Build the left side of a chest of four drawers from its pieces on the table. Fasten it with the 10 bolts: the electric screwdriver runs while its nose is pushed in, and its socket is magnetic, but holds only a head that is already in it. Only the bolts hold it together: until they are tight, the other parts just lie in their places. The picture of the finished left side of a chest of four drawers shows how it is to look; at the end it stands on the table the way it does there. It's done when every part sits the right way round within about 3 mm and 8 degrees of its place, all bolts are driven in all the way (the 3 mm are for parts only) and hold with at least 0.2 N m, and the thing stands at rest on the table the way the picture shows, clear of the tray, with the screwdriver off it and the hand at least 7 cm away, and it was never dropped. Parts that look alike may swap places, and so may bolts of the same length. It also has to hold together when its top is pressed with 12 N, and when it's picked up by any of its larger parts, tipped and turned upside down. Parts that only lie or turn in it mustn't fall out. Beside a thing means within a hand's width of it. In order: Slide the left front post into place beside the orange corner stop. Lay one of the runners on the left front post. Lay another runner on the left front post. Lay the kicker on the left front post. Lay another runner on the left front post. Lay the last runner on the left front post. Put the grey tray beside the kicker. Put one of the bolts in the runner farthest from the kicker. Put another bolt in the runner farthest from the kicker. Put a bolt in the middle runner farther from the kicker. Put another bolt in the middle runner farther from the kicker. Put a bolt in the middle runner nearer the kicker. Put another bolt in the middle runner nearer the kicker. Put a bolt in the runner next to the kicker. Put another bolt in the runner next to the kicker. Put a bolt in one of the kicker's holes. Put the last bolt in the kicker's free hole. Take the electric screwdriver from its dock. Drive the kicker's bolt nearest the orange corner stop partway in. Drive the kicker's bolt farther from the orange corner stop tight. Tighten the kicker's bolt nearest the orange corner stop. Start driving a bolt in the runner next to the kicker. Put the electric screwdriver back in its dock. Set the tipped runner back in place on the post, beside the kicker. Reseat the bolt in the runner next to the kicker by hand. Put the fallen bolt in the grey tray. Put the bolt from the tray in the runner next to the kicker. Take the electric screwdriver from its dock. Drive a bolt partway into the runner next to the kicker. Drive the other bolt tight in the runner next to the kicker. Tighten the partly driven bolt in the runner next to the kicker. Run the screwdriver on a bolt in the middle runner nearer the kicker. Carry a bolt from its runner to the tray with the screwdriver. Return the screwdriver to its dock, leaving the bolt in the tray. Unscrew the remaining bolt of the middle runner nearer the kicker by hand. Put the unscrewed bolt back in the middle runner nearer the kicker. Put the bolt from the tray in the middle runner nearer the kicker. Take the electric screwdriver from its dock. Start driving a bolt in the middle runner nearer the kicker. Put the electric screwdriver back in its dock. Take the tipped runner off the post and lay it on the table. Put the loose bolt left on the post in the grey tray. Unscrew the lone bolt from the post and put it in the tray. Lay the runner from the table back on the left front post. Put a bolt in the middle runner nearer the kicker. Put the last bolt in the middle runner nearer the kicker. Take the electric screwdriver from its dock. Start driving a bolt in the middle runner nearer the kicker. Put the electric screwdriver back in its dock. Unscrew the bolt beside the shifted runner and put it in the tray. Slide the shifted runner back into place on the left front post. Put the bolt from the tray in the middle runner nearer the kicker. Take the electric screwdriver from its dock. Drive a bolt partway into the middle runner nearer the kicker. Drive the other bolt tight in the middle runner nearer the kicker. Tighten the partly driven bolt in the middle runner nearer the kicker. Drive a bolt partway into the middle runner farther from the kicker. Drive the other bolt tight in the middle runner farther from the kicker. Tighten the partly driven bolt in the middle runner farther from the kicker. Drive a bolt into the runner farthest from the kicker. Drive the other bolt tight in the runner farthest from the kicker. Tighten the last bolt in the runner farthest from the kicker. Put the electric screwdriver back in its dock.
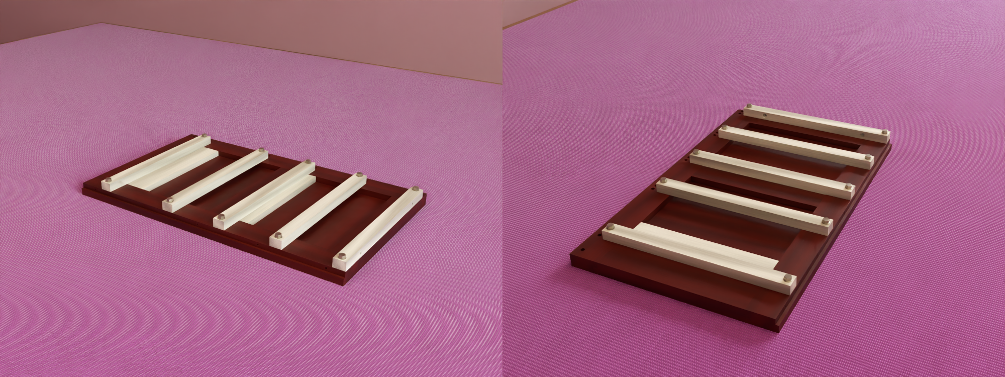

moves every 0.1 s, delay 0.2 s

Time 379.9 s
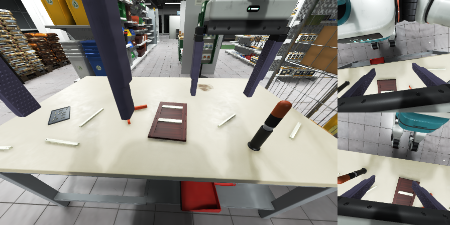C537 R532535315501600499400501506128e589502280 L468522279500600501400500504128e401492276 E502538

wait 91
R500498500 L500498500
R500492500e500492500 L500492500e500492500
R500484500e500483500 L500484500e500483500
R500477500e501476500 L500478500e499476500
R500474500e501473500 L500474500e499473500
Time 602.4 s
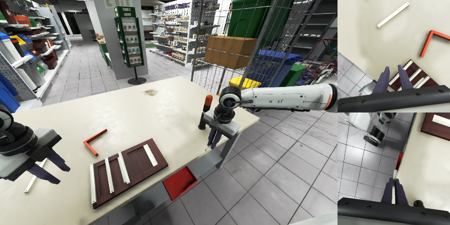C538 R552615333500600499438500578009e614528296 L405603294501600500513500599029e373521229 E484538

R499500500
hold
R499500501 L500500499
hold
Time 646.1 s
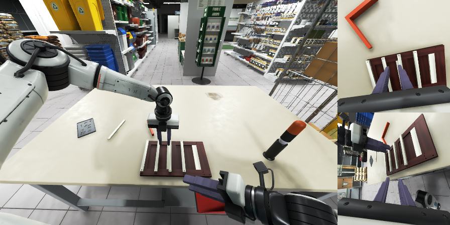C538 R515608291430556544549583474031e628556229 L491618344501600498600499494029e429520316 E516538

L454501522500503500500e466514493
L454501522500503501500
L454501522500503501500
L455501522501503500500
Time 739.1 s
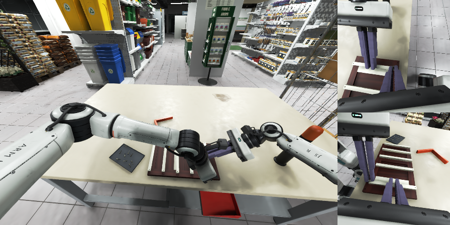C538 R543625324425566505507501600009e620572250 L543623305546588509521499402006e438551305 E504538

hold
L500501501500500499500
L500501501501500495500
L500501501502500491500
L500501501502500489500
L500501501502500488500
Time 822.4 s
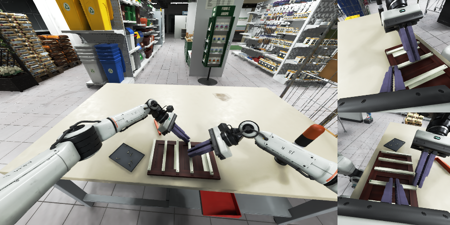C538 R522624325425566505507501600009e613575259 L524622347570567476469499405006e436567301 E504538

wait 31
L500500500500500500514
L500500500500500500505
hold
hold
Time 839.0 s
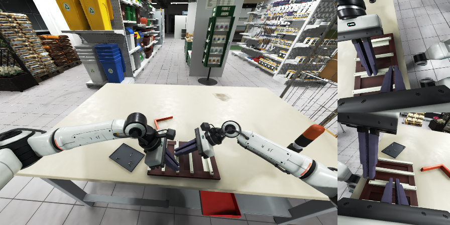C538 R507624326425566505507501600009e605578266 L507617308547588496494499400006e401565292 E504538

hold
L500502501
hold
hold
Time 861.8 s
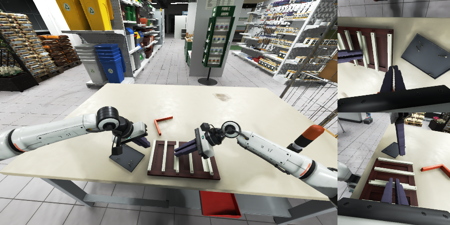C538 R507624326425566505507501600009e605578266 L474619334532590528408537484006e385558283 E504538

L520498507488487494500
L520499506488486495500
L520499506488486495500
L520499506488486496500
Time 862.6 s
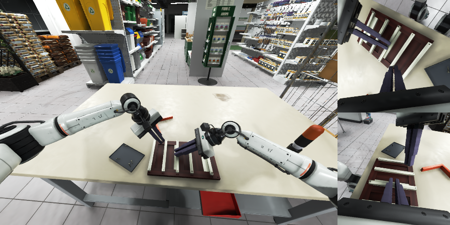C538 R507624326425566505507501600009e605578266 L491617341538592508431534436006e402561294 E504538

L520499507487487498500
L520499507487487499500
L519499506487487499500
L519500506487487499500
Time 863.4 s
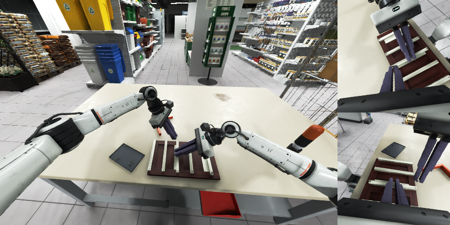C538 R507624326425566505507501600009e605578266 L508616347544589487464504407006e425561302 E504538

L500509501500499500500
L500505501
L500503501
L500503500
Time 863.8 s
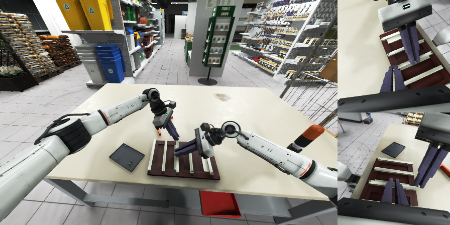C538 R507624326425566505507501600009e605578266 L510619348544588485469499405006e429562302 E504538

hold
hold
hold
hold
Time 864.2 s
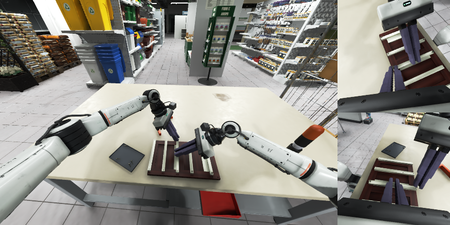C538 R507624326425566505507501600009e605578266 L510620348544588485469499405006e429563302 E504538

hold
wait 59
L500502500
L500503500
L500504500499500500500
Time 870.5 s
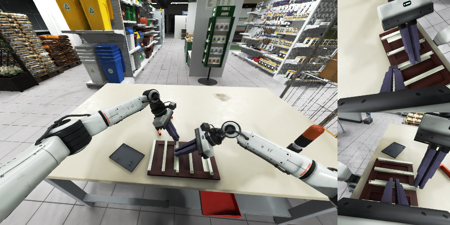C538 R507624326425566505507501600009e605578266 L510620348544588485469499405006e429563302 E504538

L500503500
L500502500
L500502500
hold
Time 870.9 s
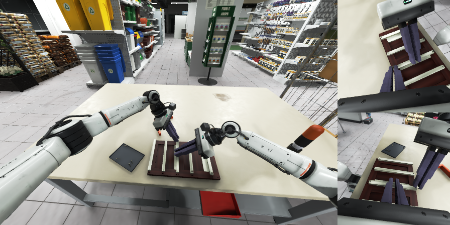C538 R507624326425566505507501600009e605578266 L510622348544588484469499405006e429563302 E504538

hold
L500503500
L500503499
L500503499500500499500
L501502500500500498500
L500501501498500495500
L500501500497500492500
L500501500496500489500
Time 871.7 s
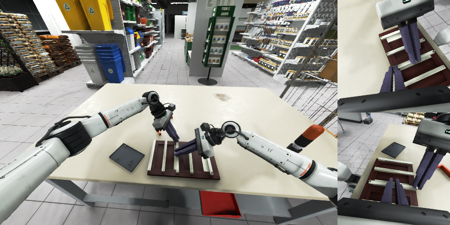C538 R507624326425566505507501600009e605578266 L510622347546587484469499405006e428564301 E504538

L500501500496500488500
L499501500496500487500
L499501500496500487500
L499502501496500490500
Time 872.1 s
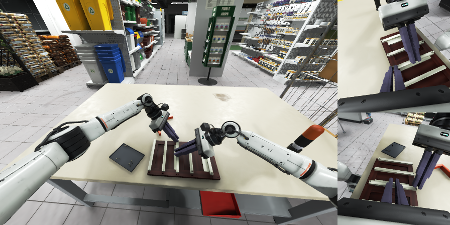C538 R507624326425566505507501600009e605578266 L510622348558579480469499405006e426568300 E504538

L499502500498500494500
L500501500499499497500
hold
hold
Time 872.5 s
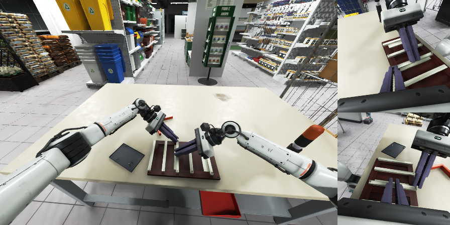C538 R507624326425566505507501600009e605578266 L509623348570568476468499405006e426572298 E504538

hold
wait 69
L500500501500501500514
L500500500500501500505
hold
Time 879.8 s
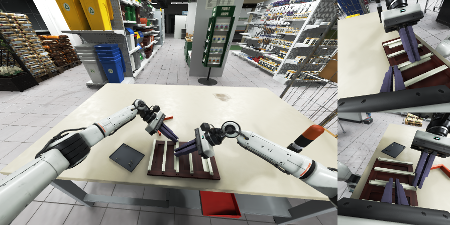C538 R507624326425566505507501600009e605578266 L509623348570567476469498405006e426573298 E504538

hold
hold
hold
hold
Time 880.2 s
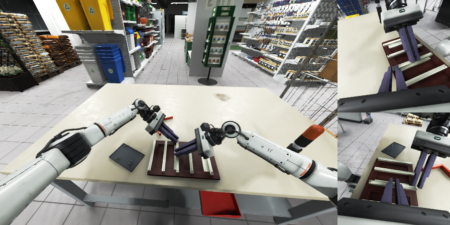C538 R507624326425566505507501600009e605578266 L509623348570567475468499405011e426572298 E504538

L496494501
L491486502501500501489
L483485499504503504500
L476489493508506507500
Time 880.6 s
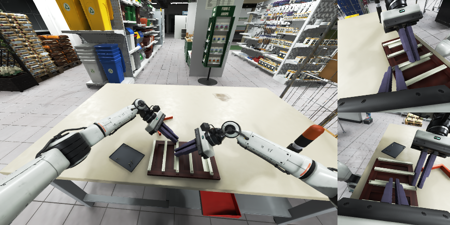C538 R507624326425566505507501600009e605578266 L508622348570567475468498405011e425572298 E504538

L470494489510508509500
L468499487511509511500
L467501486511510512500
L467500486511511512500
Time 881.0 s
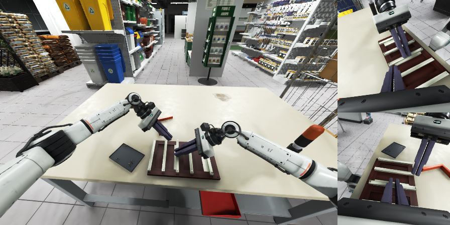C538 R507624326425566505507501600009e605578266 L499617345562576479461506408000e415569297 E504538

L467500487510512512500
L467500487509512512500
L466500487509511512500
L466501487508512513500
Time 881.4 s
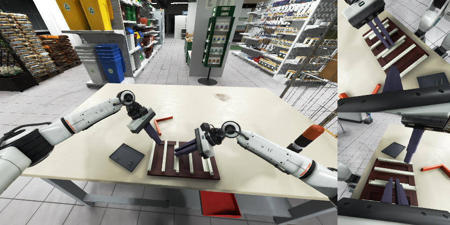C538 R507624326425566505507501600009e605578266 L485617339544588485446513417000e403564294 E504538

L466501487507512513500
L466500487507512513500
L466501487507512514500
L467501488506512514500
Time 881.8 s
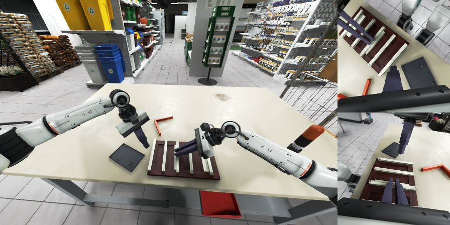C538 R507624326425566505507501600009e605578266 L471617333525597492430512430000e395560291 E504538

L472503489504511512500
L478507491503509509500
L487511495502505505500
L494513498501502503500
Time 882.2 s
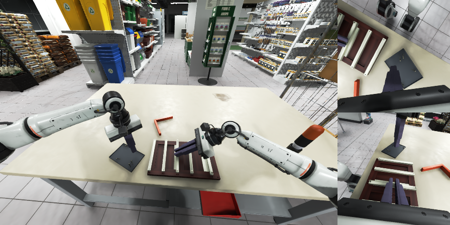C538 R507624326425566505507501600009e605578266 L457618327505600499417503444000e389556288 E504538

L498510500
hold
hold
hold
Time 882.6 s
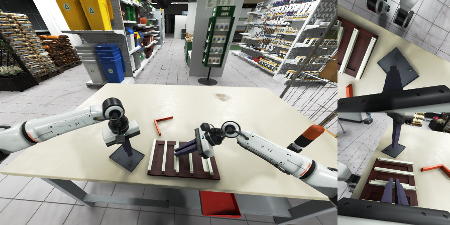C538 R507624326425566505507501600009e605578266 L453623326499600501414500448000e388557286 E504538

hold
hold
hold
hold
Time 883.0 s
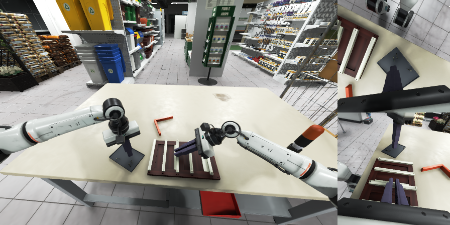C538 R507624326425566505507501600009e605578266 L453623326499600501415500448000e388558286 E504538

hold
hold
hold
hold
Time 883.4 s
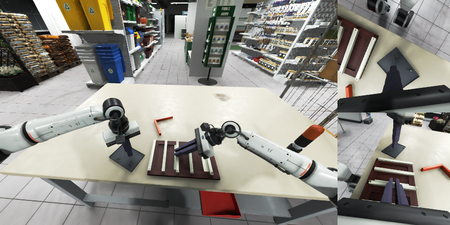C538 R507624326425566505507501600009e605578266 L453623326499600501415500448000e388558286 E504538

hold
hold
hold
hold
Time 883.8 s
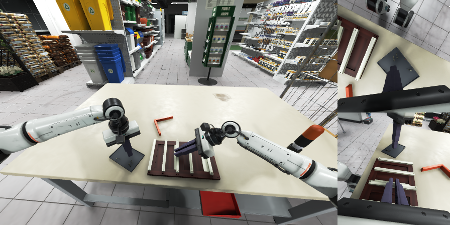C538 R507624326425566505507501600009e605578266 L453623326499600501415500448000e388558286 E504538

hold
hold
hold
hold
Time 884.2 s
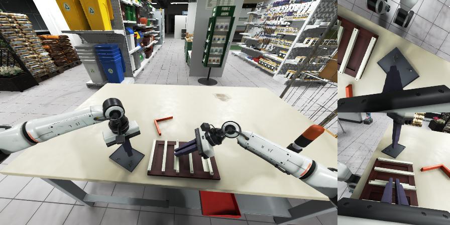C538 R507624326425565505507501600009e605578266 L453623326499600501415500448000e388558286 E504538

hold
hold
hold
hold
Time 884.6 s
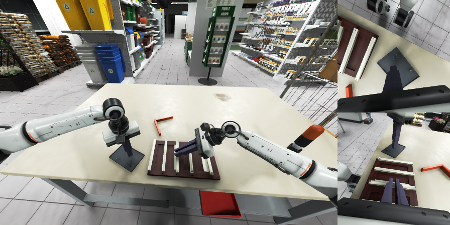C538 R507624326425566505507501600009e605578266 L453623326499600501415500448000e388558286 E504538

hold
hold
hold
hold
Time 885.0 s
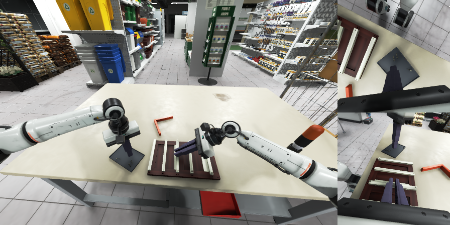C538 R507624326425566505507501600009e605578266 L453623326499600501415500448000e388558286 E504538

hold
hold
hold
hold
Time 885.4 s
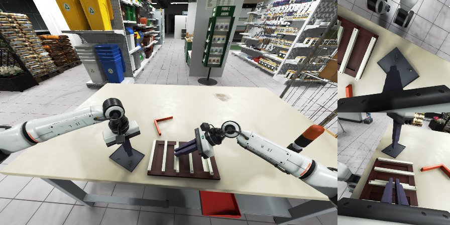C538 R507624326425566505507501600009e605578266 L453623326499600501415500448000e388558286 E504538

hold
hold
hold
hold
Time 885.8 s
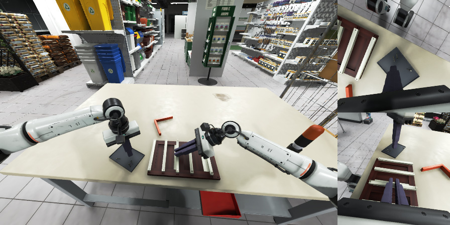C538 R507624326425566505507501600009e605578266 L453623326499600501415500448000e388558286 E504538

hold
hold
hold
hold
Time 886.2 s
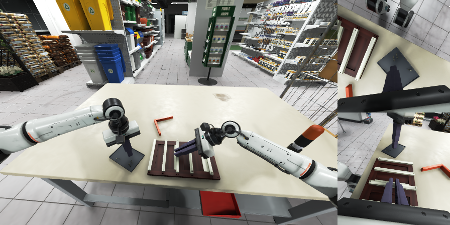C538 R507624326425566505507501600009e605578266 L453623326499600501415500448000e388558286 E504538

hold
L501501499
L503503494
L505505490
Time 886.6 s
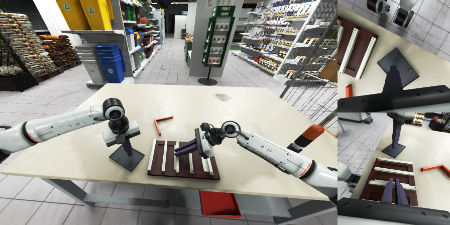C538 R507624326425566505507501600009e605578266 L453623326499600501415500448000e388558286 E504538

L506506488
L506506489
L504506493
L501506498
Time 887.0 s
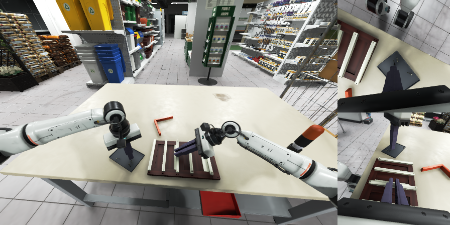C538 R507624326425566505507501600009e605578266 L455625322499600501415500448000e388559286 E504538

L500505500
L500504500
L500503500
L500504500
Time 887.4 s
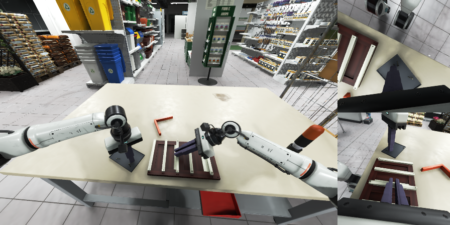C538 R507624326425566505507501600009e605578266 L456627320499600501415500448000e388560286 E504538

L499504501
L497504502499500500500
L496504503
L496504504
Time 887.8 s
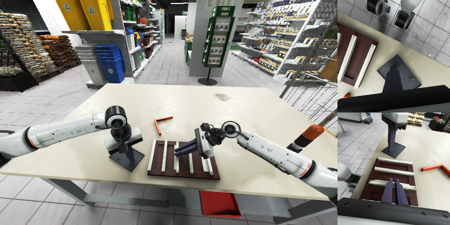C537 R507624326425566505507501600009e605578266 L456627321500600501414500448000e388560286 E504538

L497504504
L497503504
L497503504
L497503504
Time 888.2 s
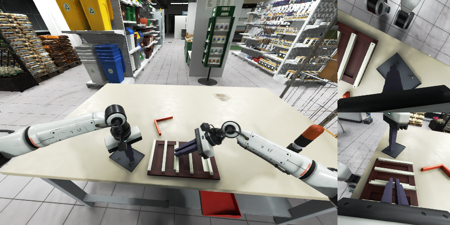C537 R507624326425566505507501600009e605578266 L455627322500600501415500448000e388560286 E504538

L497503504
L497503504
L497503504
L497503503
